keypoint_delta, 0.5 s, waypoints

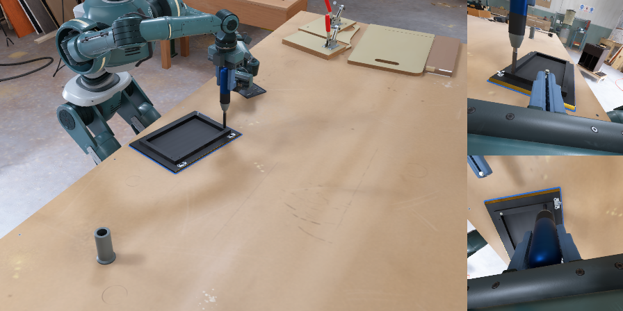R -12 798 1540, -1 100 -1, 78 0 -63, 35. L -16 899 1683, -48 2 -88, -88 0 48, 2. Base. Camera 991, 1 58 82, 100 -2 0

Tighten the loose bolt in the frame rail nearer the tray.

R500503500527500479473500522 L500500500496500502504501498 B500500500
